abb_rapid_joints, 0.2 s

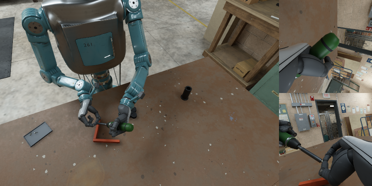R joints 8 13 -32 114 -53 -51 118, 540 -133 96, 80 39 -46, 56 -76 32, 0, tips 18 40 106, 20 52 107, 6 45 63. L joints 48 1 -38 75 55 -27 119, 649 -105 223, 31 -86 40, -63 13 77, 0, tips 35 -64 103, 20 -37 68, 5 -38 66. Torso joints 255. Base. Camera 893 -102 744, -54 28 -79, 43 90 3
T_ROB_R: MoveAbsJ [8.1,13.2,-32.1,113.8,-52.7,-50.9,118.2], vmax, fine, tool0;
T_ROB_R: g_MoveTo 0.0;
T_ROB_R: Set_thumb [17.6,39.8,105.6];
T_ROB_R: Set_index [19.7,52.2,107.3];
T_ROB_R: Set_middle [6.2,44.9,63.0];
T_ROB_L: MoveAbsJ [48.2,0.9,-37.7,74.6,55.2,-26.6,119.0], vmax, fine, tool0;
T_ROB_L: g_MoveTo 0.0;
T_ROB_L: Set_thumb [35.1,-63.8,102.6];
T_ROB_L: Set_index [19.9,-37.5,67.7];
T_ROB_L: Set_middle [5.1,-37.7,66.1];
Set_torso [255.4];
Set_base [0.0,0.0,0.0];

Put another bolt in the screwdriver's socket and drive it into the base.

T_ROB_R: MoveAbsJ [8.7,12.8,-32.3,114.0,-51.9,-52.5,117.1], vmax, fine, tool0;
T_ROB_R: g_MoveTo 0.2;
T_ROB_R: Set_thumb [18.3,44.7,102.9];
T_ROB_R: Set_index [20.0,48.2,104.8];
T_ROB_R: Set_middle [6.2,45.0,63.0];
T_ROB_L: MoveAbsJ [48.2,0.8,-37.6,74.7,54.7,-26.9,119.3], vmax, fine, tool0;
T_ROB_L: Set_thumb [34.4,-65.4,101.8];
T_ROB_L: Set_index [20.9,-45.5,57.8];
T_ROB_L: Set_middle [5.7,-47.7,58.0];
Set_base [-0.1,-0.1,0.0];
